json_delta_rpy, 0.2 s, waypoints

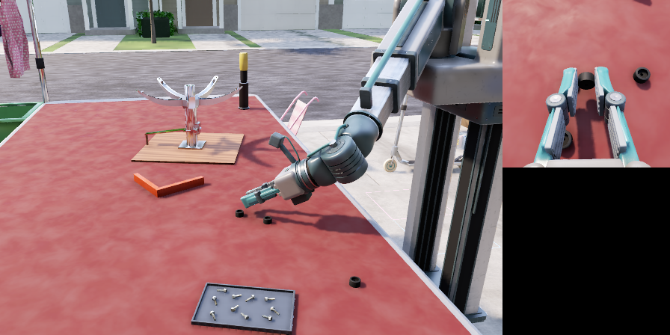R 605 295 38, 70 -49 -52, -56 -83 3, 18. Base. Camera 783 1169 456, -19 -91 -36, -98 20 0

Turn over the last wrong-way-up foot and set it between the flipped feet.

{"arm": {"position": {"x": -4.8, "y": -26.3, "z": -8.0}, "rotation": {"roll": -3.6, "pitch": -7.9, "yaw": 3.5}, "grip": 0.13}}
